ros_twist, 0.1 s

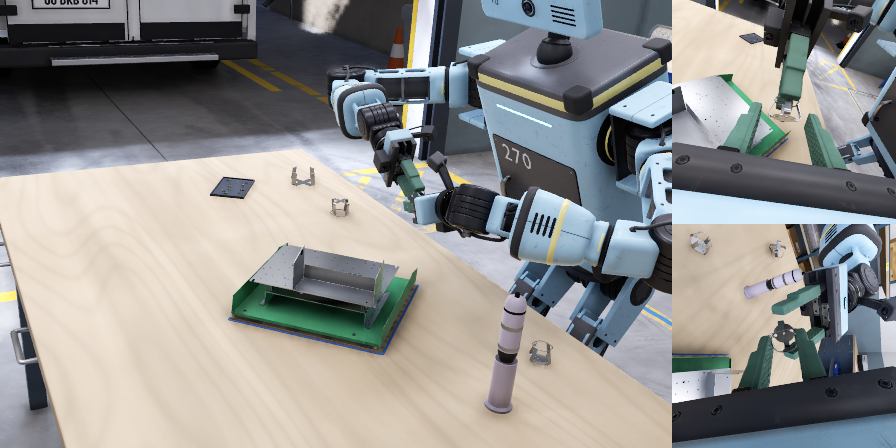R 437 46 1041, 8 91 -42, 17 40 90, 27. L 441 80 1033, -18 -93 -32, -98 15 12, 50. Base. Camera 1233 1178 1546, -45 -81 -39, -89 46 6

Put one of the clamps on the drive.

right_twist: {linear: {x: 0.002, y: -0.008, z: -0.014}, angular: {x: -0.09, y: 0.05, z: -0.04}}
right_gripper: {position: 0.021}
left_twist: {linear: {x: -0.005, y: 0.135, z: 0.024}, angular: {x: 0.37, y: 0.15, z: 0.12}}
left_gripper: {position: 0.050}
cmd_vel: {linear: {x: 0.000, y: 0.000}, angular: {z: 0.00}}
